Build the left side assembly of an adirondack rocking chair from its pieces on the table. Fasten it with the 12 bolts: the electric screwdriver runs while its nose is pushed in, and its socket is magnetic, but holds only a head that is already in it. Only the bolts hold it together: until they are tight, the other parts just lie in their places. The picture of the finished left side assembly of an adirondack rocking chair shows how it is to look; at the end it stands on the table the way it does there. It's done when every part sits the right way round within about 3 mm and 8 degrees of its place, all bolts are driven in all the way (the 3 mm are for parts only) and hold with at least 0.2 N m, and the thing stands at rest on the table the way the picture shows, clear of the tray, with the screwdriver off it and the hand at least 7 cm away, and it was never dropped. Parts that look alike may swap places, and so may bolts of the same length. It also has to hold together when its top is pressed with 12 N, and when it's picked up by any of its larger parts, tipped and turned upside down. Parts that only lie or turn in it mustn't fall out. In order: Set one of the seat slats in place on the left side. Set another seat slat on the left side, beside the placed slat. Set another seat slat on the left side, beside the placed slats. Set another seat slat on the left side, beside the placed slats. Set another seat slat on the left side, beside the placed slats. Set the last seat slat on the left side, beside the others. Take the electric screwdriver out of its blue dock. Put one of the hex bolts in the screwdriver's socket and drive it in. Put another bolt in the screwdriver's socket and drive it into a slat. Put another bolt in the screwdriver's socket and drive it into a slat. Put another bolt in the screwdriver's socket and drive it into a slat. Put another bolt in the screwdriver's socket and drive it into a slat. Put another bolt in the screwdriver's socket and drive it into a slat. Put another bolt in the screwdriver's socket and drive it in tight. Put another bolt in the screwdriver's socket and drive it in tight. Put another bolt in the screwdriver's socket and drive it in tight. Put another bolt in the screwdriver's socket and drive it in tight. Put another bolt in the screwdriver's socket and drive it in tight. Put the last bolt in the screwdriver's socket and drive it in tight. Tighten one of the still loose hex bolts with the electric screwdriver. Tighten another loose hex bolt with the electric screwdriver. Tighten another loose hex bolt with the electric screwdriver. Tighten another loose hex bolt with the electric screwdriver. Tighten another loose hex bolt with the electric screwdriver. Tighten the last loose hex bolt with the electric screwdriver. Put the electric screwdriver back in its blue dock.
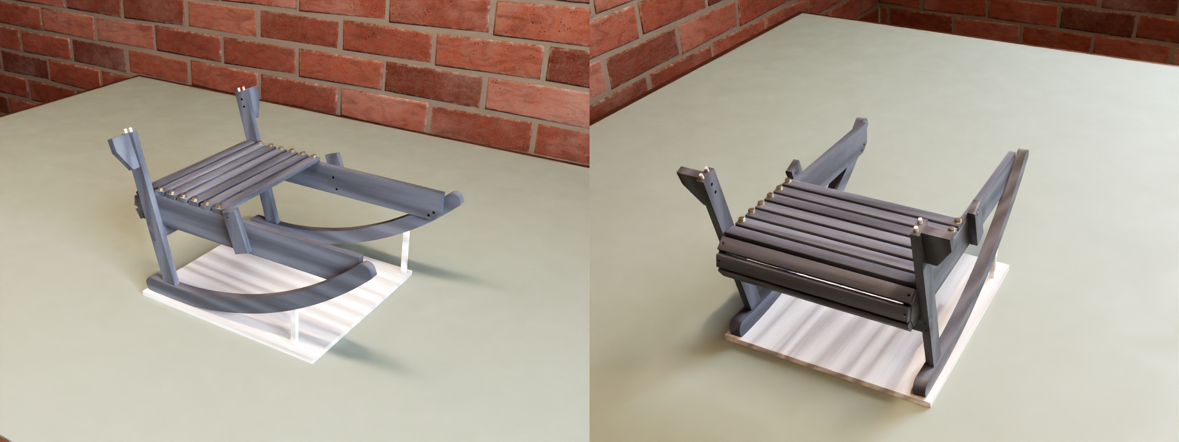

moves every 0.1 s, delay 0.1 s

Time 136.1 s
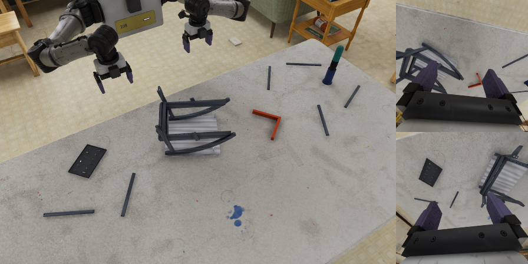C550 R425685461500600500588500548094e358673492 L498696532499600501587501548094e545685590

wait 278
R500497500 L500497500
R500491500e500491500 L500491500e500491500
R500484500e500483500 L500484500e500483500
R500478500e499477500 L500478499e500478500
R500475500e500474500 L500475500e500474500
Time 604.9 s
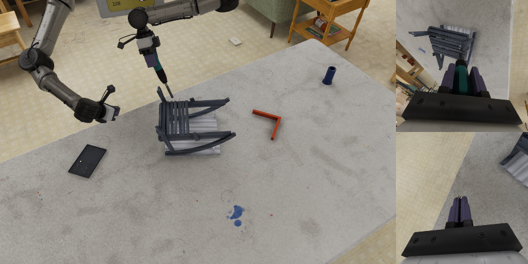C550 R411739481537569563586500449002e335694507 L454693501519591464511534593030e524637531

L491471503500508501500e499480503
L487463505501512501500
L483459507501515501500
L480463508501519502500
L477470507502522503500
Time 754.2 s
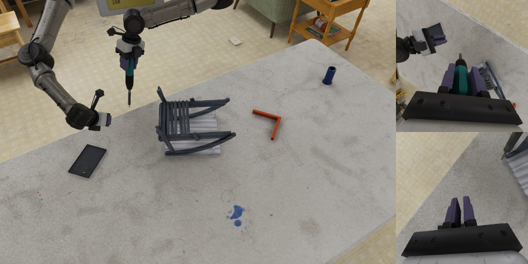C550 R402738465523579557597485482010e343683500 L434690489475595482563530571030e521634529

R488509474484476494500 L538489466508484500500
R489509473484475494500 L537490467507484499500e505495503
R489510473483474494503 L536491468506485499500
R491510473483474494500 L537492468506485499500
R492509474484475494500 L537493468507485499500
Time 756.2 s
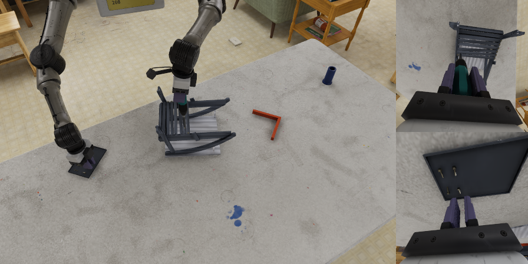C550 R388759425514599496529500596013e353685498 L482687446482598502503499600030e512640525

hold
hold
hold
hold
hold
hold
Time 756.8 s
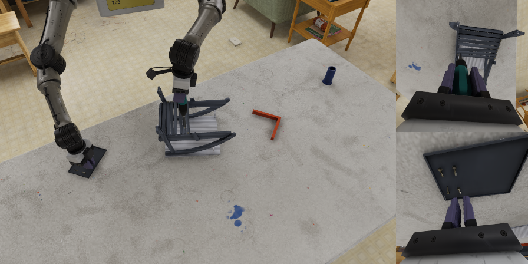C550 R388759425514599496529500596010e353685498 L482687446482598502503499600030e512640525

R500500500500500500503
hold
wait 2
R500500500500500500497
hold
hold
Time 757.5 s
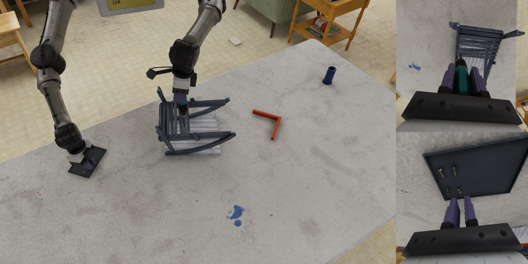C550 R388759425514599496529500596013e353685498 L482687446482598502503499600030e512640525

hold
R500499499
hold
hold
hold
R500500500500500500503
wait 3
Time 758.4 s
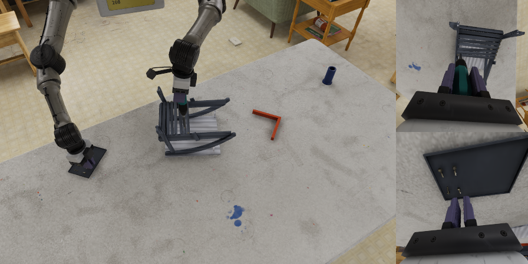C550 R388759425514599496529500596010e353685498 L482687446482598502503499600030e512640525

R501500500500500500497
R501500500500500500497
hold
R500500499
hold
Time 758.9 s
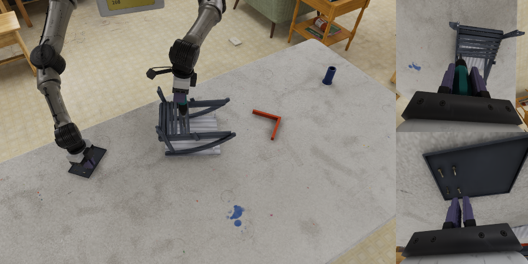C550 R388759425514599496529500596010e353685498 L482687446482598502503499600030e512640525

hold
hold
R500501500 L500500499
R500503500500500501503 L500502497
R500507499 L500505495
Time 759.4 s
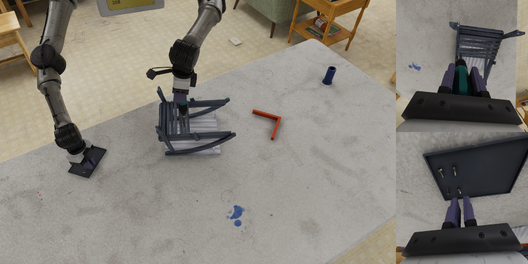C550 R388759425514599496529500596010e354685498 L482688446482598502503499600030e511640525

R500510499 L500507494
R500510499500499500500 L500507495
R501509500500499500503 L501505497
R501507500500500500497 L501504498
R501505500 L500503499
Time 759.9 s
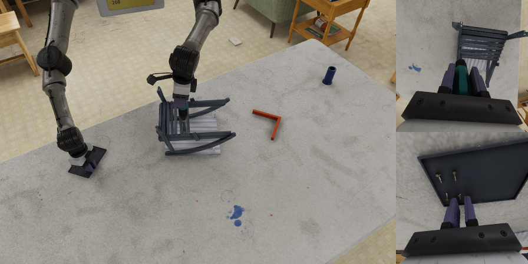C550 R388764425513599496529500596013e359687499 L482692444482598502503499600030e508643523

R500503499
R499502499 L500502501
hold
L501499500500499500500
L500498499
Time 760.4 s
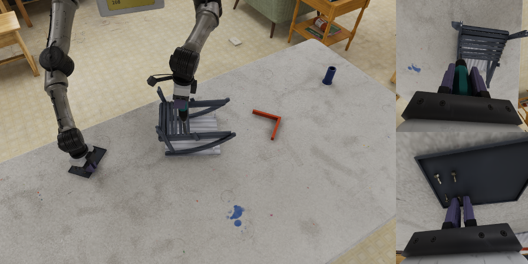C550 R389765425514599496529500596010e360687499 L482693444482598501502499600030e509643523

hold
R500502500500500501503
R500502500500500501503
R500502500500500500503
R500502500500500500497
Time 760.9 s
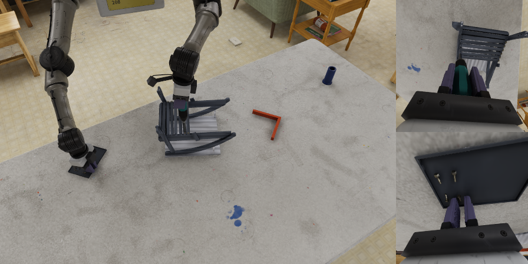C550 R389765425513599496528500596013e361687499 L482692444482598502502499600030e508643523

hold
hold
hold
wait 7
R500501501500500500497
L500499501
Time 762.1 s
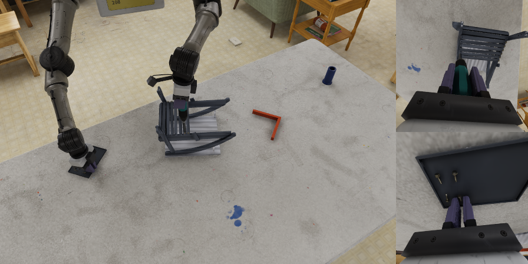C550 R388765424513599496528500596009e360687499 L482692444482598501502499600030e508643523

L499499501
R501501500500500500507 L498499500
L498500500
R501501500500500500497 L499501500
L501502500
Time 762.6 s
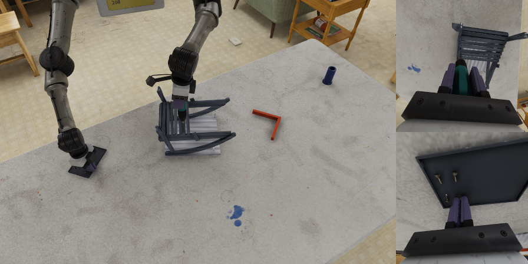C550 R388765424513599496528500596003e361687499 L481693444482598501502499600030e508643523

L501502500
R500501500500500500497 L501501500
L500500500
R500500500 L500499500
hold
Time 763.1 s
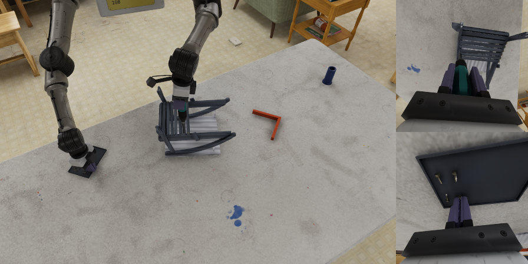C550 R388765424513599496528500596002e361687499 L481693444482598501502499600030e508644523

hold
hold
hold
hold
hold
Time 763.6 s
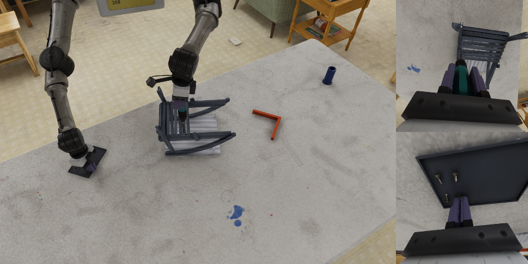C550 R388765424513599496528500596002e361687499 L481693444482598501502499600030e508644523

R501500500
L500500500
R501501501 L501500500500501500500
hold
hold
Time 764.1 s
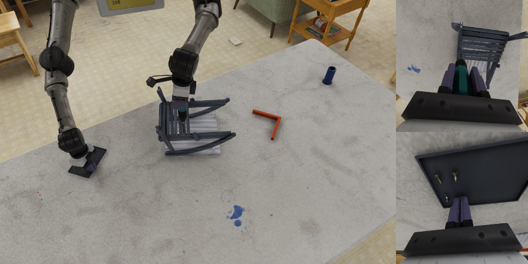C550 R389765424513599496528501596002e360687499 L481694444482598501503499600030e508644523

hold
hold
hold
hold
hold
hold
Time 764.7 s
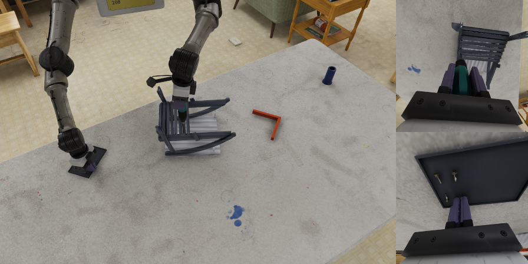C550 R389765424513599496528501596002e360687499 L481694444482598501503499600030e508644523

hold
hold
hold
hold
hold
hold
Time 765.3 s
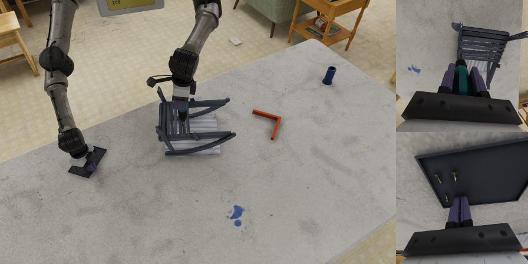C550 R389765424513599496528501596002e360687499 L481694444482598501503499600030e508644523

hold
hold
hold
L500498500
L500496500
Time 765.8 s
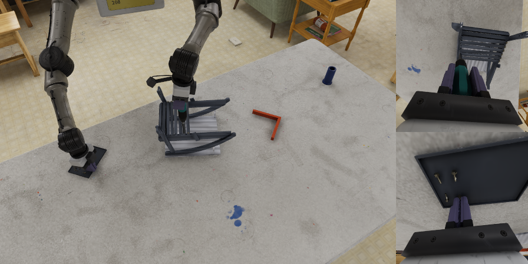C550 R389765424513599496528501596002e360687499 L481694444482598501503499600030e508644523

hold
hold
L501500500
L501501500
L501502500
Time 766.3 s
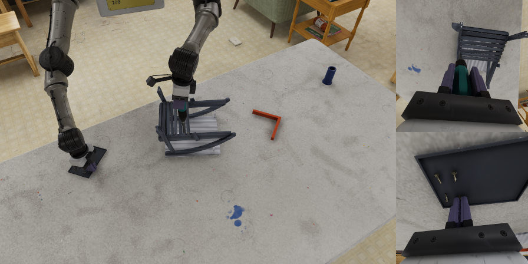C550 R389765424513599496528501596002e360687499 L481693444482598502503499600030e508644523

hold
L500501500
hold
hold
L500500500
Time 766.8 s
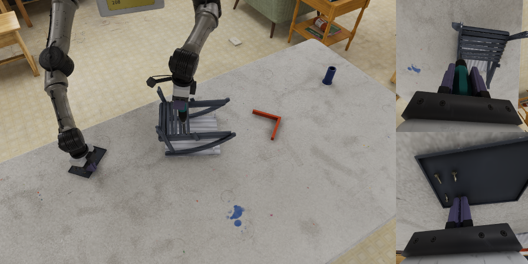C550 R389765424513599496528500596002e360687499 L481693444482598502503499600030e508644523

hold
hold
hold
hold
hold
hold
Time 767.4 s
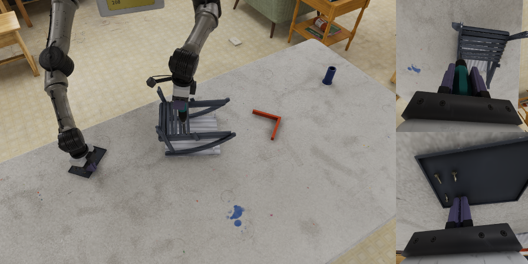C550 R389765424513599496528500596002e360687499 L481693444482598502503499600030e508644523

hold
hold
hold
hold
hold
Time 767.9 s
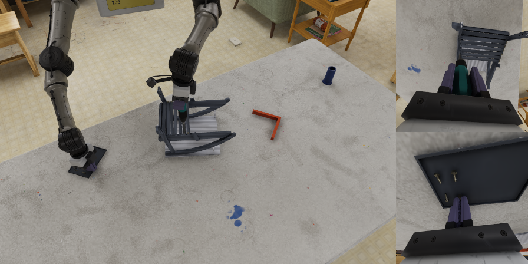C550 R389765424513599496528500596002e360687499 L481693444482598502503499600030e508644523

hold
hold
L500499500
L500497500
L499496500
hold
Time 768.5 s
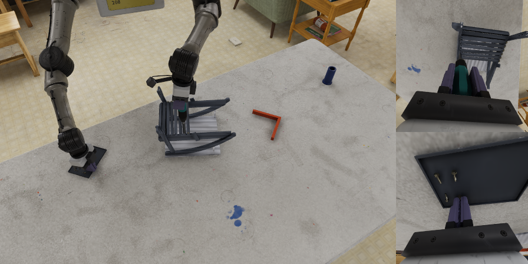C550 R389765425513599496528501596002e360687499 L481693444482598502503499600030e508643523

hold
L500500500
L500501500
L500502501
L501501500
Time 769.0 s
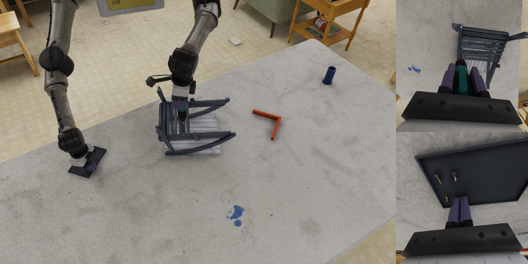C550 R389765425513599496528501596002e360687499 L481693444482598502503499600030e508644523

hold
hold
hold
hold
hold
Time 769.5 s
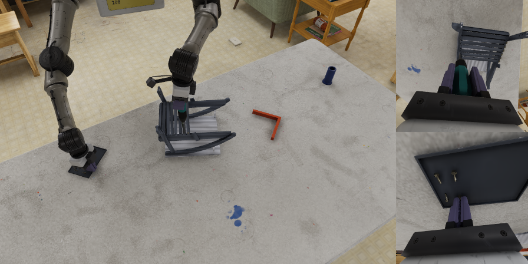C550 R389765425513599496528501596002e360687499 L481694444482598502503499600030e508644523

hold
hold
hold
hold
hold
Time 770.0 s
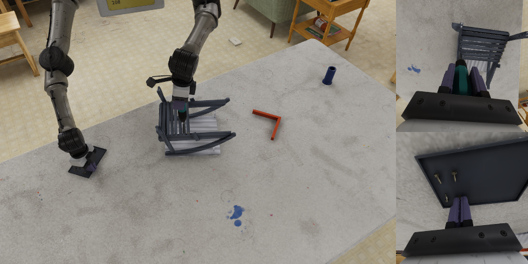C550 R389765425513599496528501596002e360687499 L481694444482598502503499600030e508644523

hold
hold
hold
hold
hold
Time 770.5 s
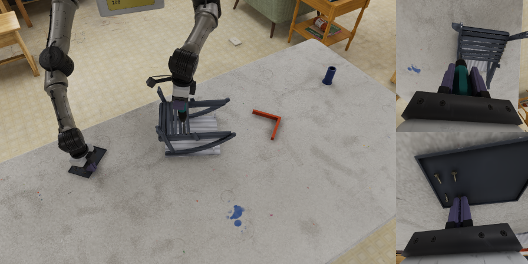C550 R389765425513599496528501596002e360687499 L481694444482598502503499600030e508644523

hold
L500500500
L500501500
L500503500
L501505500
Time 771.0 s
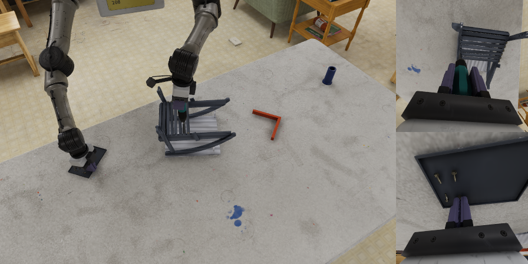C550 R389765425513599496528501596002e360687499 L481694444482598502503499600030e508644523

L501505500
hold
L500504500
hold
hold
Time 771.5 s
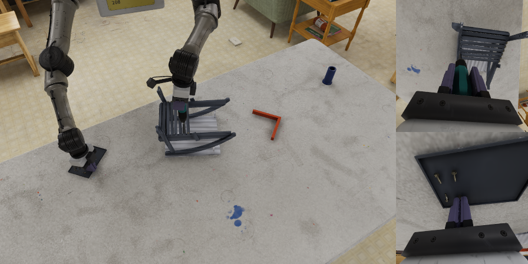C550 R389765425513599496528500596002e360687499 L481694444482598502503498600030e507644523

hold
hold
hold
L500504501
hold
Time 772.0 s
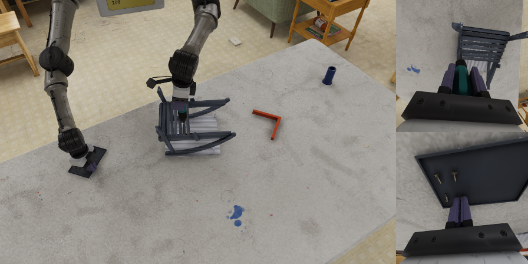C550 R389765425513599496528500596002e360687499 L481694444482598502503498600030e508644523

hold
hold
L500503500
L500501500
L500499500
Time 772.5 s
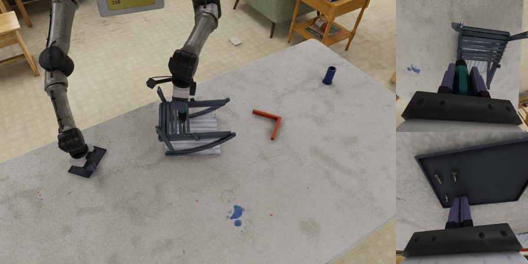C550 R389765425513599496528500596002e360687499 L481694444482598502503499600030e507644523

hold
hold
hold
hold
hold
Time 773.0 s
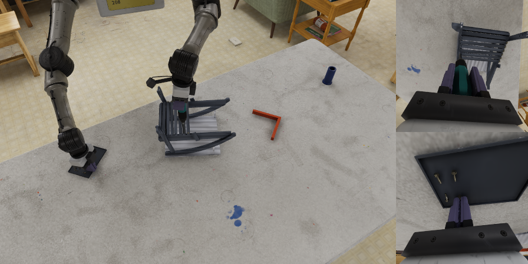C550 R389765425513599496528500596002e360687499 L481694444482598502503499600030e508644523

hold
hold
hold
hold
hold
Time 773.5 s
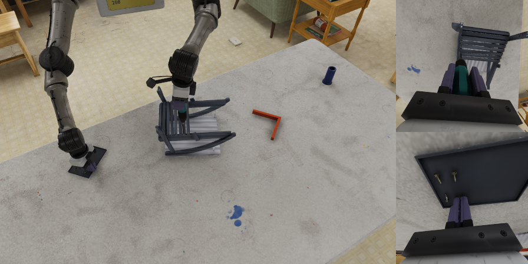C550 R389765425513599496528500596002e360687499 L481694444482598502503499600030e508644523

hold
hold
hold
R500500500
R500498500 L500502500
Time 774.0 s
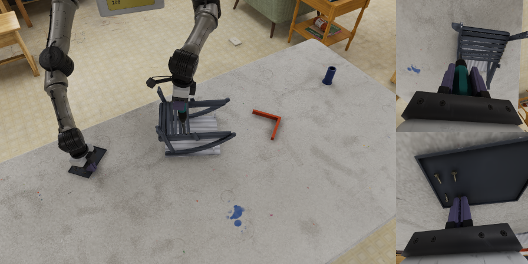C550 R389765425513599496528500596002e360687499 L481694444482598502503499600030e508644523

R500495501 L500503500
R499489502500501499500 L500504500
R499484506502503499500 L501505500
R501481514504507498500
R503480524506512497500
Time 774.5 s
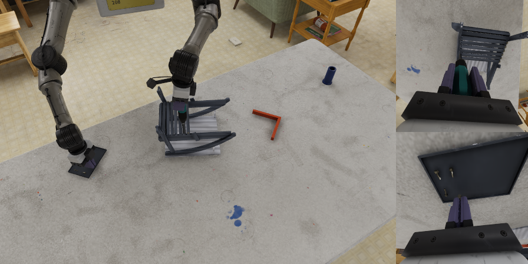C550 R389758427515599497534498594002e350685499 L481695444482598502503499600030e508645523

R504483536510518496500 L500504501
R507487544513523495500
R508491548516526496500e467500511 L500504500
R509492549518528497500 L500504500
R509492547519528498500
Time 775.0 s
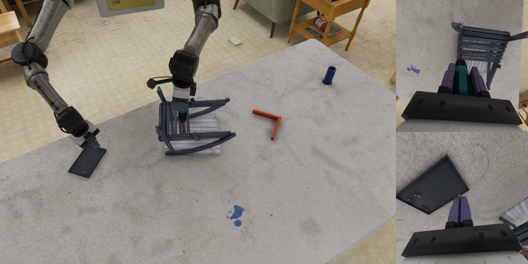C550 R393751450524596512569475568002e330685505 L481695444482598502503499600030e508645523

R510492545520528499500
R512492540522527501500 L500504500
R513491535523526503500
R513491529523526504500e499501501
R513490525523525506500
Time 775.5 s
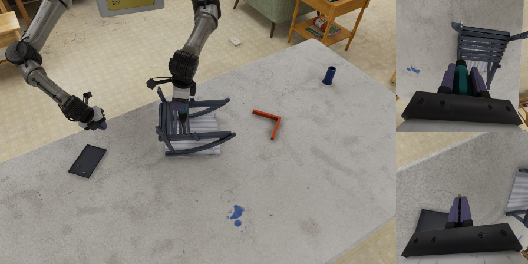C550 R399746471533588534591461512002e325686508 L481695444482598502503499600030e507645523

R515490521523523508500 L500504500
R517490518524522509500
R518490514524521511500
R517491510522518512500
R514493507518514510500
